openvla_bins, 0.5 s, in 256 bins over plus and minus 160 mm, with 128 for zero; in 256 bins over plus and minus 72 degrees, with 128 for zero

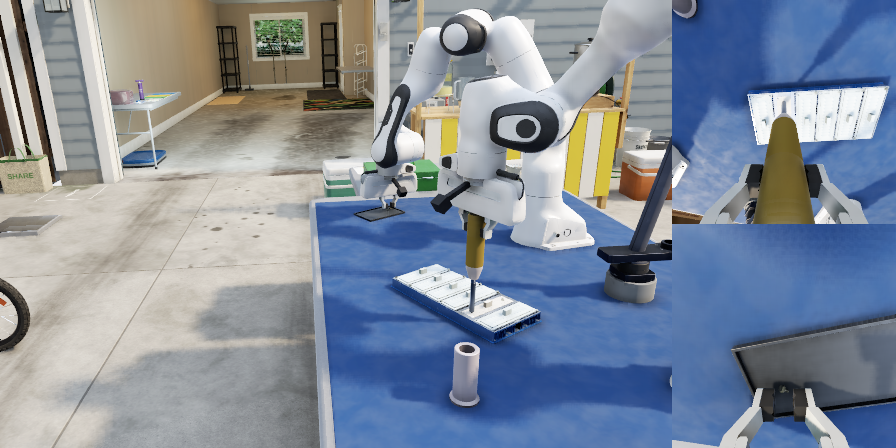R 181 -68 1820, 3 95 32, -93 15 -34, 15. L 274 8 1034, 2 94 33, -49 -28 82, 35. Camera 1322, -3 -95 -33

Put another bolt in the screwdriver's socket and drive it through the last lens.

129 136 131 128 128 128 48 128 130 129 128 128 128 79
